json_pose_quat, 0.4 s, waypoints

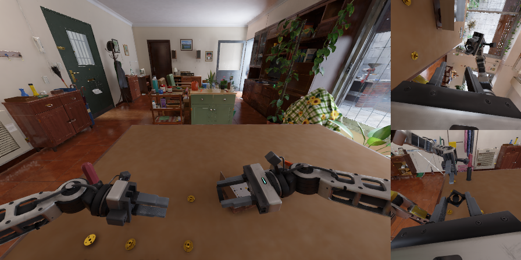R 364 -80 184, -2 97 -24, 99 6 16, 43. L 337 81 167, -1 -97 -24, -12 -24 96, 45. Base. Head -1 27. Camera 131 -1 499, 89 -1 -46, -1 -100 0
{"right": {"position": [0.364, -0.080, 0.184], "rotation": [0.403, -0.503, -0.607, -0.465], "gripper": 0.043}, "left": {"position": [0.337, 0.081, 0.167], "rotation": [0.615, 0.786, -0.050, 0.035], "gripper": 0.045}, "base": [0.000, 0.000, 0.000], "head": [-0.011, 0.479]}

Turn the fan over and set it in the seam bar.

{"right": {"position": [0.424, -0.150, 0.174], "rotation": [0.187, -0.450, -0.815, -0.314], "gripper": 0.037}, "left": {"position": [0.338, 0.181, 0.117], "rotation": [0.376, 0.907, -0.179, 0.067]}, "base": [-0.001, 0.000, 0.000]}
